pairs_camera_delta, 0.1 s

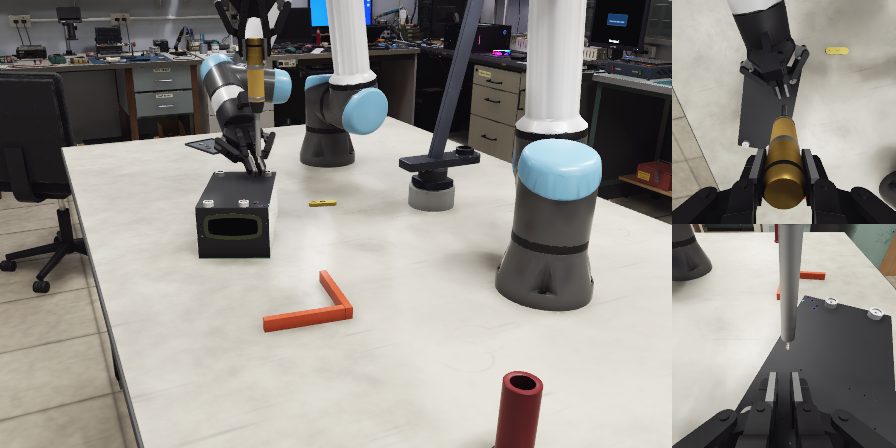R -159 -117 1250, 36 78 -51, -90 15 -40, 10. L -145 -317 1134, -1 93 37, 98 -6 19, 30. Camera 471, 1 -93 -36

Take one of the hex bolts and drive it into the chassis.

L: position x=+7 y=+0 z=-32 rotation rx=-0.1 ry=+0.0 rz=-0.1 grip=-29
